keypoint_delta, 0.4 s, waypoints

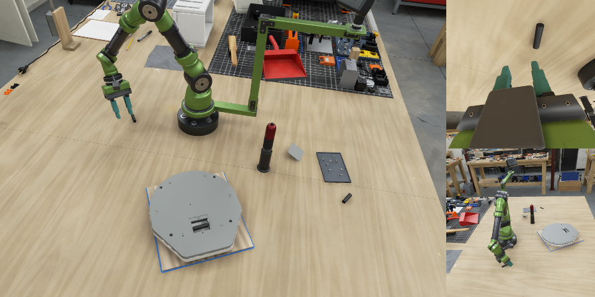R -354 830 1020, 20 94 -29, 83 0 56, 40. Camera 896, 3 70 71, 100 -5 0

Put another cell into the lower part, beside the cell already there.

R526514550485501504494501489
